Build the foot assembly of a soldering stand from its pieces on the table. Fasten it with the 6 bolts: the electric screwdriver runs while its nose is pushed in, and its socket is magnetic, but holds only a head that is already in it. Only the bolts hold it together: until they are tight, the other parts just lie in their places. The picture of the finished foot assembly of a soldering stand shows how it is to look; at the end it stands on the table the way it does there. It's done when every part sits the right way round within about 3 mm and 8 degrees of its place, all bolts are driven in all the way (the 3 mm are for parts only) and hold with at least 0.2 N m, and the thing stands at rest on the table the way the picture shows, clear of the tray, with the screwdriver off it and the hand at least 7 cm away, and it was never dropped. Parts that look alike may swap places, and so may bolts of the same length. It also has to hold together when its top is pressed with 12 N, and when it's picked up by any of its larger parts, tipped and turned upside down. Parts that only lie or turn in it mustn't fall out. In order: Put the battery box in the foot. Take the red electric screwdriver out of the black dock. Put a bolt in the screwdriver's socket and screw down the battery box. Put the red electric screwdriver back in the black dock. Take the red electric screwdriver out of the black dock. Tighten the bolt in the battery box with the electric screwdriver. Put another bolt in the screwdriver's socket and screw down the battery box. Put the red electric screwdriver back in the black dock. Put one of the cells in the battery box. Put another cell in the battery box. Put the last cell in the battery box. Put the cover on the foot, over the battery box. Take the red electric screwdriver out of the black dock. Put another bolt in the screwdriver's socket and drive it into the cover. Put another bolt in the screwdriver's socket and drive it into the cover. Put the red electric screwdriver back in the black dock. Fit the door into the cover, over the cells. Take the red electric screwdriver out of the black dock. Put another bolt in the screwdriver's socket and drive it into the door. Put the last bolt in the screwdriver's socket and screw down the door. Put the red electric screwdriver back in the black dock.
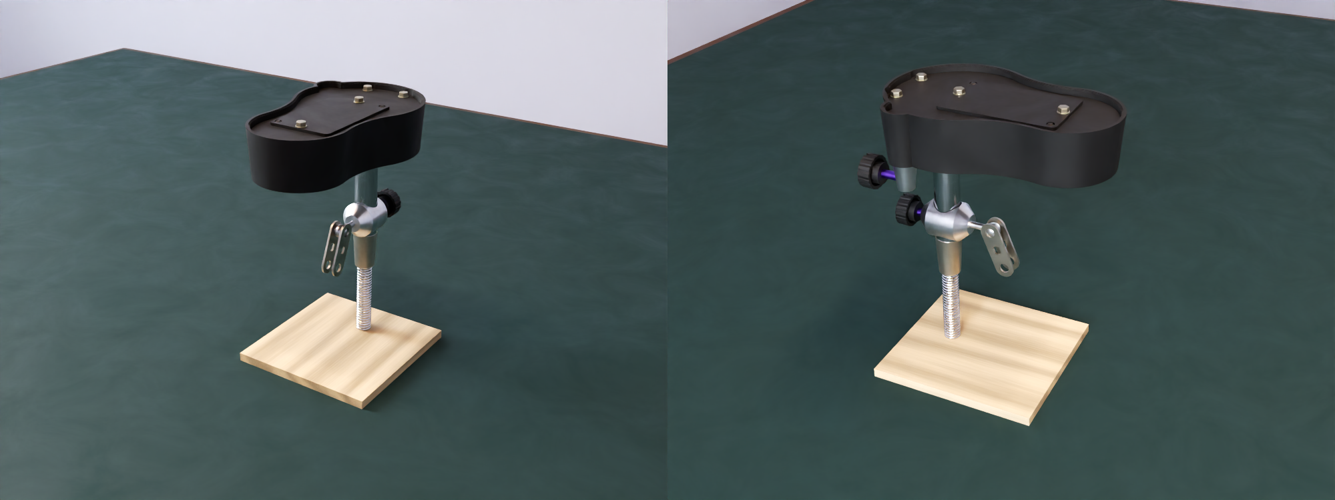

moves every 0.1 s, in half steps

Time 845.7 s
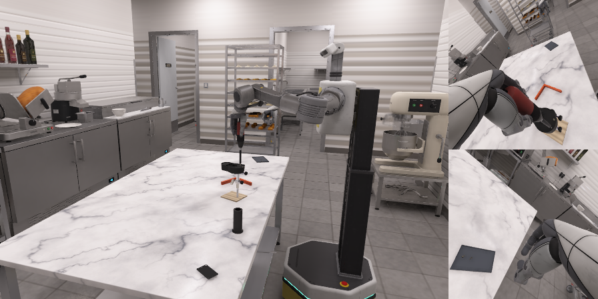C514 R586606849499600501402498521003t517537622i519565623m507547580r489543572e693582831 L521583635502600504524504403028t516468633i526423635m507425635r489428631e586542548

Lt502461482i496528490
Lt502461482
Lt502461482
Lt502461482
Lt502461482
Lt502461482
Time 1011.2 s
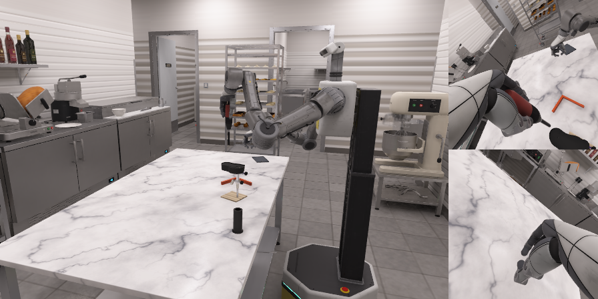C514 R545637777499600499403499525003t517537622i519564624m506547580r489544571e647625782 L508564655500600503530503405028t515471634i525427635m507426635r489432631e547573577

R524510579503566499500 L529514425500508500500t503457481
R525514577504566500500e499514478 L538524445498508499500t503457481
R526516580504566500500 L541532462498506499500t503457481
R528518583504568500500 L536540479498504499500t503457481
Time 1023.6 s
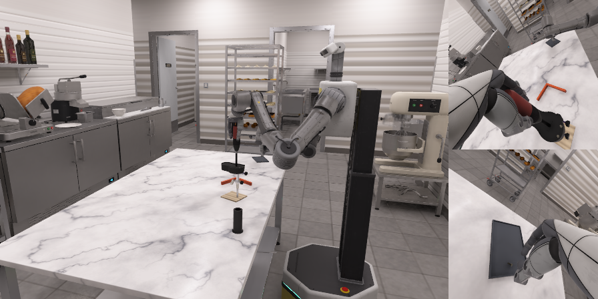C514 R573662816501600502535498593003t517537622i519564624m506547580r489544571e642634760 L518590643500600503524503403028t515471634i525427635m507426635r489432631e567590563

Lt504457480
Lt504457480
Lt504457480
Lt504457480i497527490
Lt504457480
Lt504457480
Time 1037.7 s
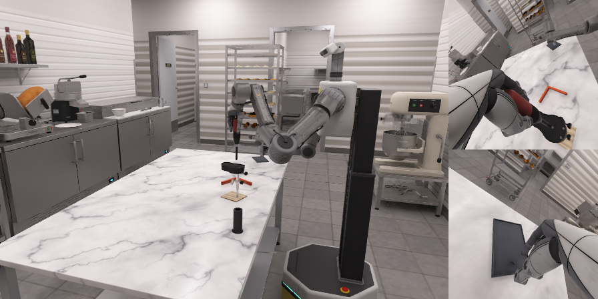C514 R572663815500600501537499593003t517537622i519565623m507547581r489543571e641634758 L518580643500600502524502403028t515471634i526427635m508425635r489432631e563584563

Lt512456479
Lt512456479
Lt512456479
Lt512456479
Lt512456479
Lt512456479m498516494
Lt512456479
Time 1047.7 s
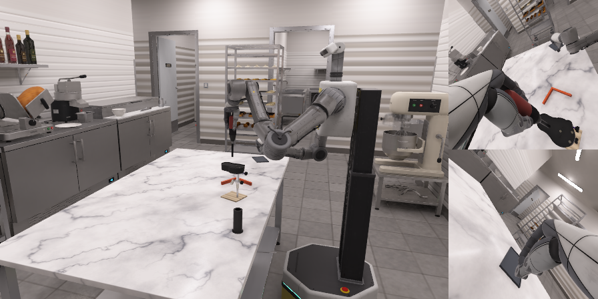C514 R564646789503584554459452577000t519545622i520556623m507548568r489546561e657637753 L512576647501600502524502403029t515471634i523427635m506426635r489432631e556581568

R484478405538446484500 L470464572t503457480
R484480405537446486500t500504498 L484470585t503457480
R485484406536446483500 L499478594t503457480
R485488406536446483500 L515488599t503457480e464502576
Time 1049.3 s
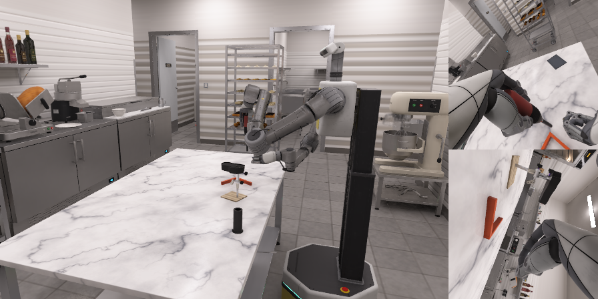C514 R545644716421525556440487421000t519545622i520556623m507548568r489546561e648628777 L536587710499600503524503403028t515471634i528428635m508425635r489432631e543590615

R496518479512480492500 L543540511t502457480
R498512490506488496500 L529538504t502457480
L516532503t502457480
L508524501t502457480
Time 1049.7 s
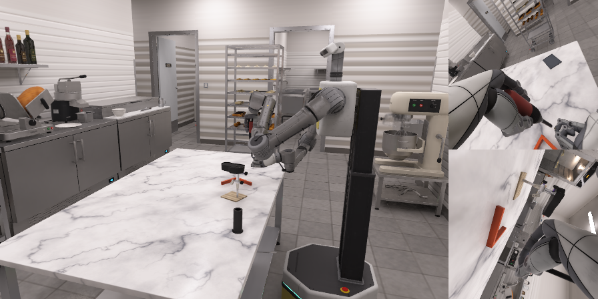C514 R543647713417524550448494415000t519545622i520556623m507548568r489546561e645627779 L543595712499600503524503403028t515471634i528428635m508425635r489432631e547596615

R503498499 L504516500t503457480
L503506499t503457480
Lt503457481i494526490
Lt503457481
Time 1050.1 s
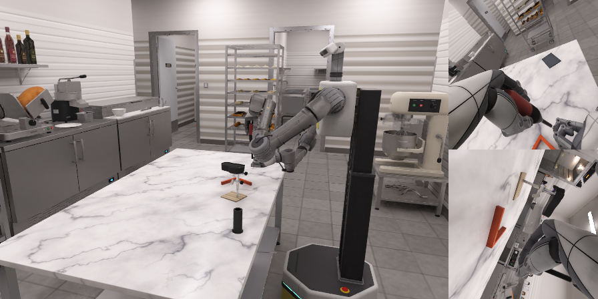C514 R544647713417524549448494415000t519545622i520556623m507548568r489546561e646627779 L543598712500600503524503403028t515471634i527428635m508425635r489432631e548598615

Lt503457481
Lt503457480
Lt503457480
Lt503457480
Lt503457480
Lt503457480
Lt503457480
Lt504457480
Lt504457480
Lt504457480
Lt504457480
L503498499500502500500t504457480
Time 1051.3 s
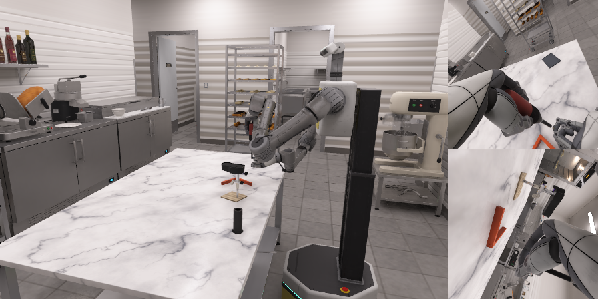C514 R544647713417524549448494415000t519545622i520556623m507548568r489546561e646627779 L543598712500600503524503403029t515471634i525427635m508425635r489432631e548598615

L503498499500506500500t504457480
L503500499499510502500t504457480
L503504497501520503500t504457480
L504510495502528501500t504457480
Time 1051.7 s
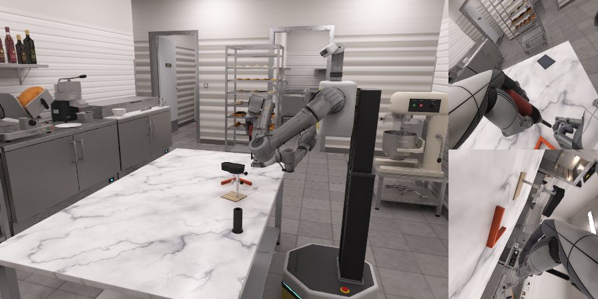C514 R544647713417524549448494415000t519545622i520556623m507548568r489546561e646627779 L543600712499600503512504401029t515471634i525427635m508425635r489432631e548597613

L504512495502530501500t504457480
L504512495502530501500t504457480
L503512497502524501500t504457480
L503510497502516501500t504457480
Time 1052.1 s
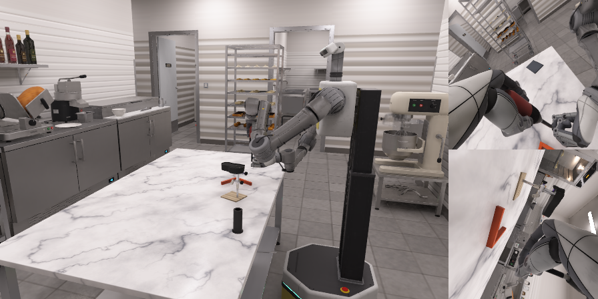C514 R544647713417524549448494415000t519545622i520556623m507548568r489546561e646627779 L544603712499600505493505400029t515471634i525427635m508425635r489432631e548597610

L503506497499508502500t504457480
L503502499t504457480
Lt504457480
L503498499t504457480
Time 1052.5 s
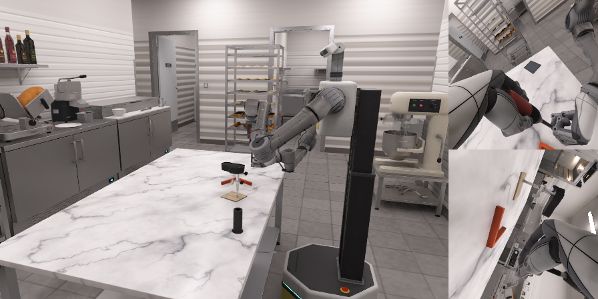C514 R544647713417524549448494415000t519545622i520556623m507548568r489546561e646627779 L544604712499600504491504400029t515471634i525427635m508425635r489432631e548597609

Lt504457480
Lt504457480
Lt504457480
Lt504457480m499517493
Lt504457480
Lt504457480
L502496501t504457480
L501498503t504457480
L502500501t504457480
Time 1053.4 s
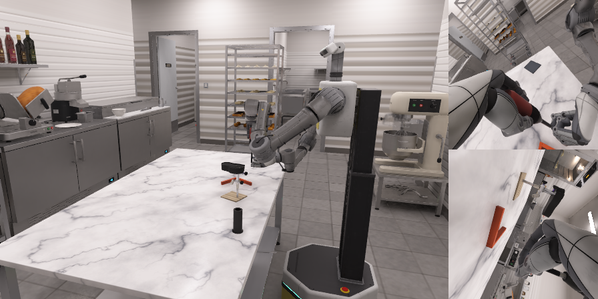C514 R544647713417524549448494415000t519545622i520556623m507548568r489546561e646627779 L543605712499600504491504400029t515471634i525427635m507425635r489432631e548597610

L502500501t504457480
L502500501t504457480
L502500501t504457481
L502500501t504457481
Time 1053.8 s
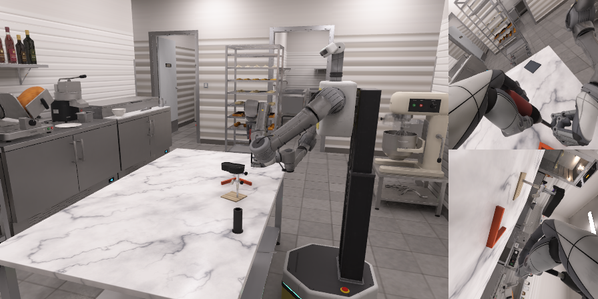C514 R544647713417524549448494415000t519545622i520556623m507548568r489546561e646627779 L543606712499600504491504400029t515471634i525427635m507425635r489432631e548597610

L502500501t504457481
L503502499t504457480e505508502
Lt504457481
L503500499t504457481
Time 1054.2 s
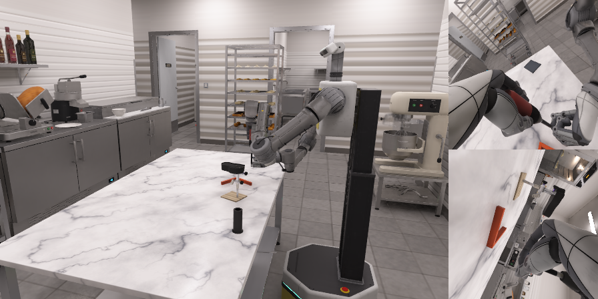C514 R544647713417524549448494415000t519545622i520556623m507548568r489546561e646627779 L543606712499600504491504400029t515471634i525427635m507425635r489432631e549598610

Ri500496498 Lt504457480
L503496499t504457480
Rt502504499m500500501 L503492499t504457481
Rr500500501 L503490499t504457481
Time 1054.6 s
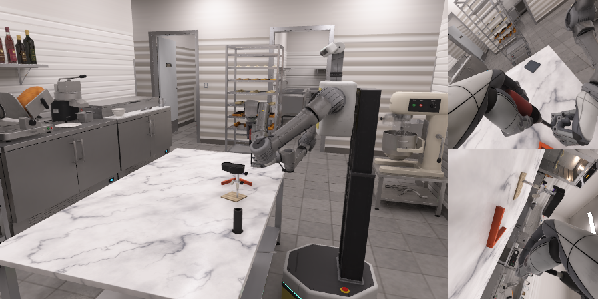C514 R544647713417524549448494415000t519545622i520556623m507548569r489546561e646627779 L543606712499600504491504400029t515471634i525427635m507425635r489432631e549598610

L503488499t504457481
R503498499m500500501 L502484501t504457481
L502482501t505457481
L503478499t505457481
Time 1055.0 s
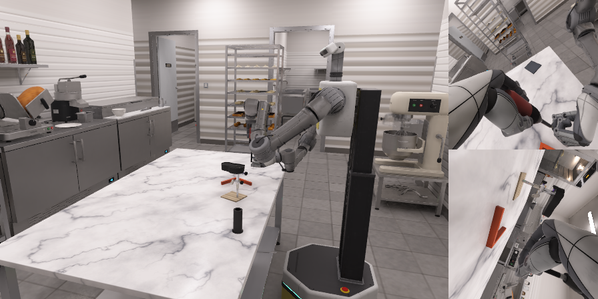C514 R544647713417524549448494415000t519545622i520556623m507548570r489546562e646627779 L543603712499600504491504400029t515471634i525427635m507425635r489432631e548597611

L503476497t505457481
Rr500499500 L503474499t505457481
L502478501t505457481
L502484501t505457481
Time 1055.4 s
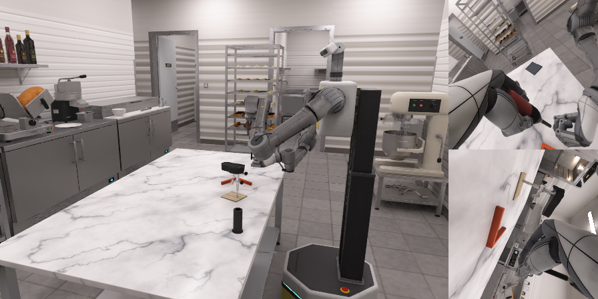C514 R544647713417524549448494415000t519545622i520556623m507548570r489545562e646627779 L543599712499600504491504400029t515471634i525427635m507425635r489432631e546595611

Lt505457481
Lt505457481
Lt505457481
Lt505457481
Lt505457481
Lt505457481
Lt505457481
Lt505457481
Lt505457481
Lt505457481
Lt505457481
Lt505457481
Lt505457481
L503500497t505457481
L502506495501500498500t505457481
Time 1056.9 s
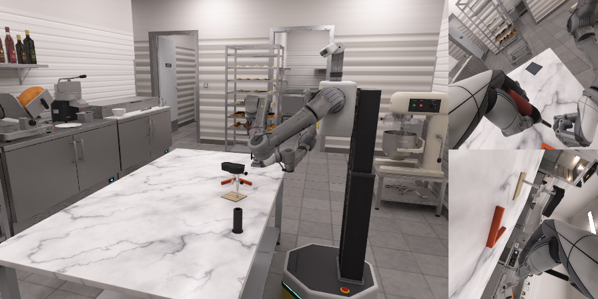C514 R544647713417524549448494415000t519545622i520556623m507548570r489545562e646627779 L543600712499600504491504400029t515471634i525427635m507425635r489432631e546594611

L502512495t505457481
L502514495500498500500t505457481
L502514495t505457481
L503510497500498500500t505457481
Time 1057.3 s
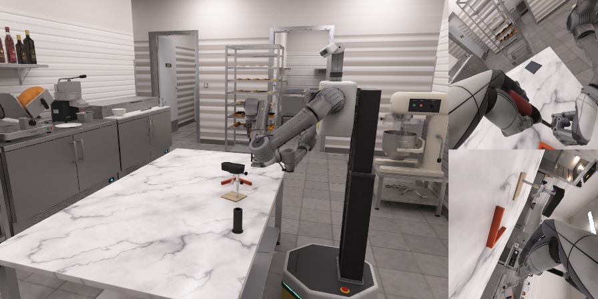C514 R544647713417524549448494415000t519545622i520556623m507548570r489545562e646627779 L543603711500600504492504400029t515471634i525427635m507425635r489432631e548597610

L503506499t505457481
Lt505457481
Lt505457481
Lt505457481
Lt505457481
Lt505457481
Lt505457481
Lt505457481
Lt505457481
Lt505457481
L503498499t505457481
L502500501t505457481
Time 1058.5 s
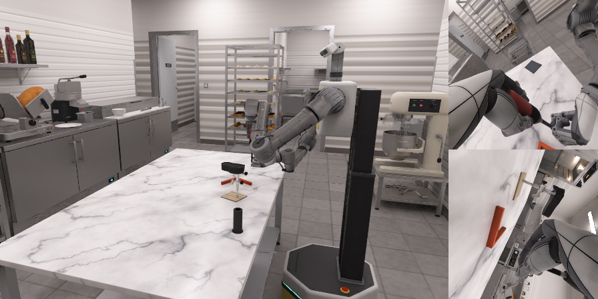C514 R544647713417524549448494415000t519545622i520556623m507548570r489545562e646627779 L543604711500600504493504400029t515471634i525427635m507425635r489432631e548597609

L502502501t505457481
Lt505457481
L502500501t505457481
L500500500t505457481
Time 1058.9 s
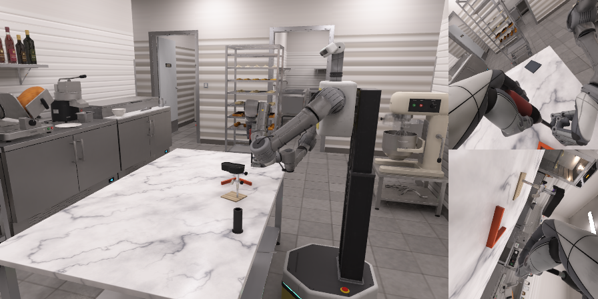C514 R544647713417524549448494415000t519545622i520556623m507548570r489545562e646627779 L543605712500600504493504400029t515471634i525427635m507425635r489432631e549598609

L500502500t505457481
Lt505457481
L503500499t505457481
Lt505457481
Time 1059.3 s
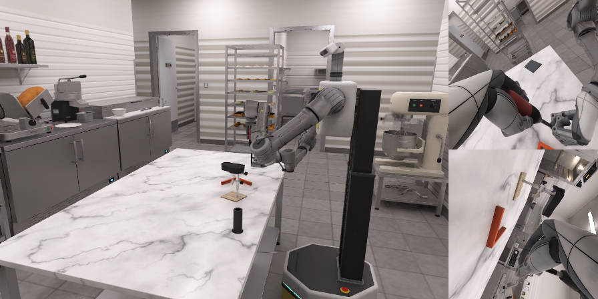C514 R544647713417524549448494415000t519545622i520556623m507548570r489545562e646627779 L543606712500600504492504400029t515471634i525427635m507425635r489432631e549598609

L503500499t505457481
L503498499t505457481
L504494500t505457481
L504492500t505457481
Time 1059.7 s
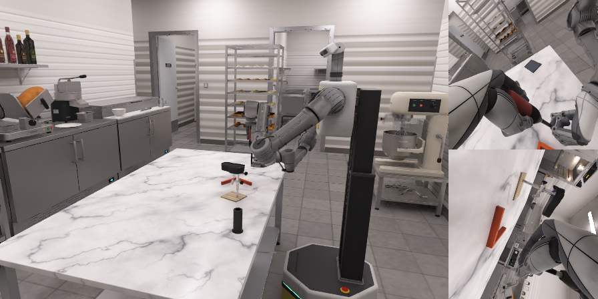C514 R544647713417524549448494415000t519545622i520556623m507548570r489545562e646627779 L543606712500600504493504400029t515471634i525427635m507425635r489432631e549598609

L503490499t505457481
L501486498t505457481
L503482499t505457481
L503478499t505457481
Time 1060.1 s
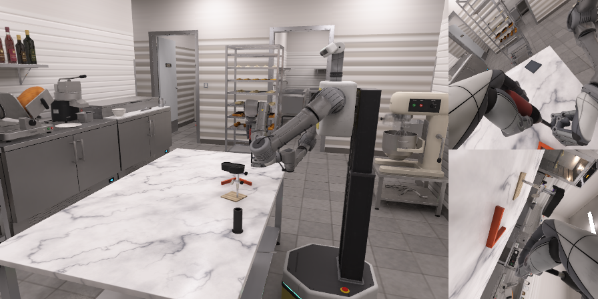C514 R544647713417524549448494415000t519545622i520556623m507548570r489545562e646627779 L543605712500600504493504400029t515471634i525427635m507425635r489432631e548597609

Rt501504498 L503476499t505457481
Rt500504498 L503474499t505457481
Rt500504498m500500499r500501499 L503474499t505457481
L503504499t505457481
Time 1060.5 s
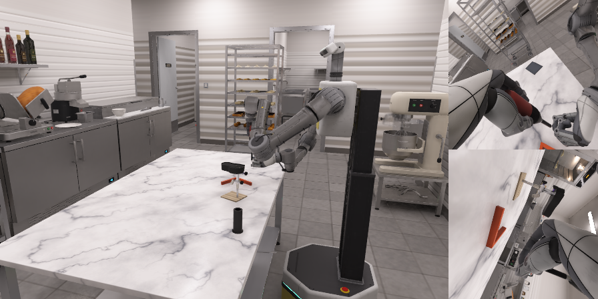C514 R544647713417524549448494415000t519546622i520555622m507548569r489546562e646627779 L543600712500600504492504400029t515471634i525427635m507425635r489432631e546595610

Rm500501499 Lt506457481
Lt506457481
Lt506457481
Lt506457481
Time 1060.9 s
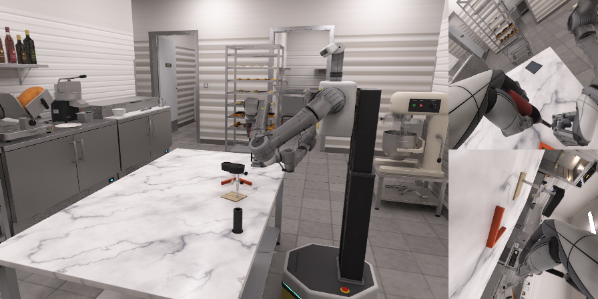C514 R544647713417524549448494415000t519546622i520555622m507549568r489546561e646627779 L543602712500600504493504400029t515471634i525427635m507425635r489432631e547596610

Lt506457481
Lt506457481
Lt506457481
Lt506457481
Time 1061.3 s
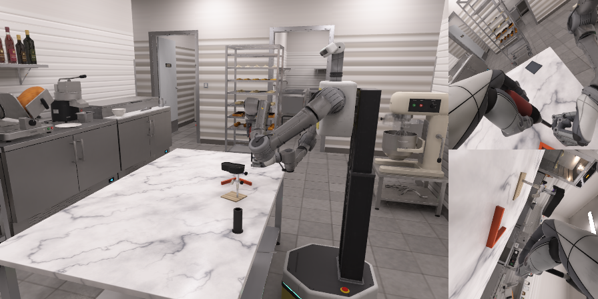C514 R544647713417524549448494415000t519546622i520555622m507549568r489546561e646627779 L543602712500600504493504400029t515471634i525427635m507425635r489432631e547596610

Lt506457481
Lt506457481
Lt506457481
Lt506457481
Lt506457481
Lt506457481
Lt506457481
Lt506457481
Lt506457481
Lt506457481
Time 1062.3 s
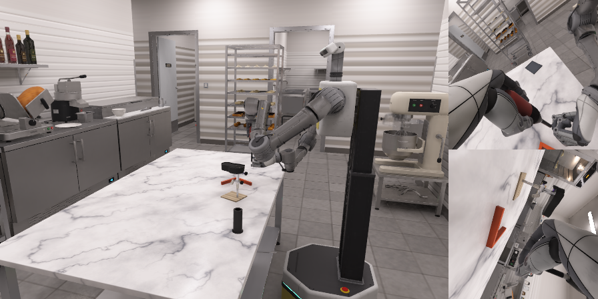C514 R544647713417524549448494415000t519546622i520555622m507549568r489546561e646627779 L543602712500600504493504400029t515471634i525427635m507425635r489432631e547596610

Lt506457481
Lt506457481
Lt506457481
Lt506457480m499517492
Lt506457480
Lt506457481
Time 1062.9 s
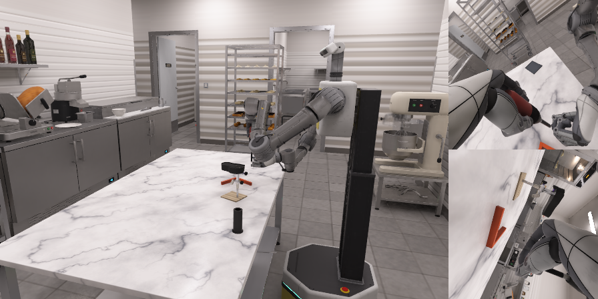C514 R544647713417524549448494415000t519546622i520555622m507549568r489546561e646627779 L543602712500600504493504400029t515471634i525427635m507425635r489432631e547596610

Lt506457481
L503494499t506457480
R506498496t500502499i500498499m500500502r500499502 L501488498t506457480
R511496494t499500500i500501501m500499505r500499505 L501480498t506457480
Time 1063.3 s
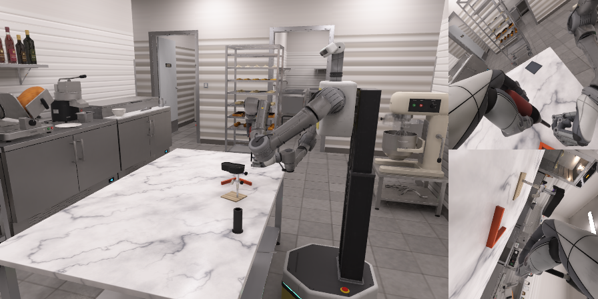C514 R544647713417524549448494415000t519546622i520555622m507549569r489546562e646627779 L543602712500600504492504400029t515471634i525427635m507426635r489432631e547596610

R513492499498502499500t499494500i499506501m499499507r500499506 L501462494500498500500t506457480
R514488508497506497500t499497500i499503501m500499505r500499506 L496442489500496500500t506457480
R506486531496512494500t499495500i499505500m500500502r500499505 L488424477500494500500t506457480
R498488554493518492500t499495500i499506500m500500502r500499504 L482416466500492500500t506457480
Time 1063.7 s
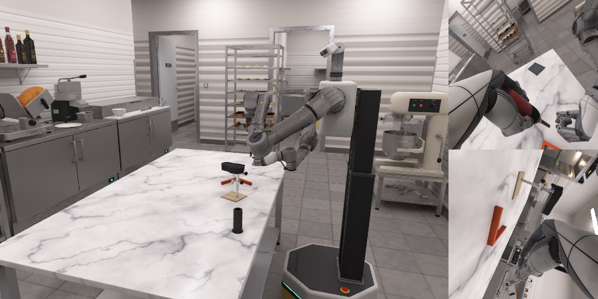C514 R546645716419527552444494417000t518541622i519560624m507547575r489544569e648627779 L542591709500600504495504400028t515471634i525427635m507425635r489432631e543590610

R488488576490524489500m500500502 L475416454499490502500t506457480
R484490589489526486500m500500502e503488523 L469420447499490502500t506457480e483456470
R481492595488526488500m500500502 L463430435500490500500t506457480
R482490593488528488500m500500502 L458440428500490500500t506457480
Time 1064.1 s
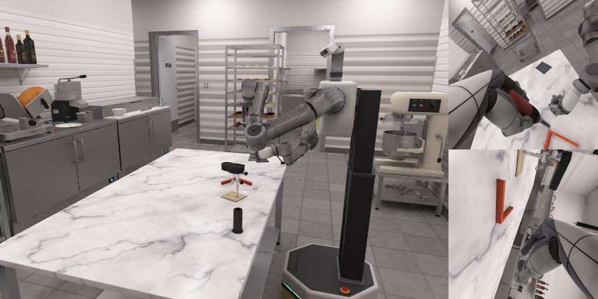C514 R543644734432539562430493429003t517537622i518565624m507547578r489544572e650625784 L535576698499600505502505400028t515471634i525427635m507425634r489432631e539580603

R488490595488528488500m500500502e498486523 L453448424500490500500t506457480
R491490597486528487500 L451454419500490500500t506457480
R499492600485528489500 L448462415498488499500t506457480
R504492598485528489500i500499500e508480530 L448470415498488499500t506457480
